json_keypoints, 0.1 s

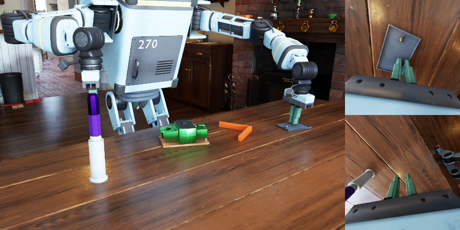R 417 -429 153, 0 0 -100, -90 43 0, 17. L 592 344 22, -13 1 -99, -99 8 13, 8. Base. Camera 1346 -773 405, -79 54 -28, 57 82 0
{"right": {"points": [417.3, -429.5, 273.0, 434.1, -437.1, 153.0, 400.9, -421.3, 153.0]}, "left": {"points": [607.3, 342.9, 141.2, 577.8, 345.3, 24.1, 605.7, 343.0, 20.4]}, "base": [0.0, 0.0, 0.000]}

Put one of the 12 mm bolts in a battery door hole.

{"right": {"points": [417.2, -429.5, 273.1, 434.0, -437.1, 153.1, 400.7, -421.3, 153.1]}, "left": {"points": [606.7, 337.0, 162.7, 581.2, 337.8, 45.1, 600.9, 336.2, 42.5]}, "base": [0.0, -0.2, 0.000]}
